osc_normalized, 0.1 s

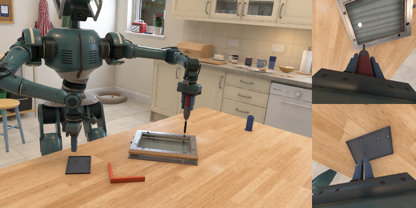R 456 -110 63, 0 0 -100, 92 -40 0, 6. L 456 444 199, 0 0 -100, -89 -46 0, 35. Base. Camera 1623 -395 614, -84 47 -28, 47 88 7

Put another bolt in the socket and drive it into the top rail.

[0.002, 0.001, -0.049, -0.001, 0.000, 0.022, 0.85, 0.000, 0.000, 0.000, 0.000, 0.000, 0.000, 0.99, 0.000, 0.000, 0.000]
